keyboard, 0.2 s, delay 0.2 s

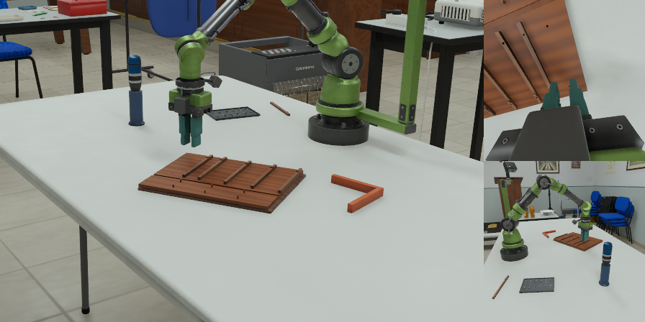R -115 529 1648, 0 100 1, -86 0 51, 20. Camera 598, 1 33 94, 100 -2 0

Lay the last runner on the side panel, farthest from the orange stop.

> a10 f2 w44 e8 z5
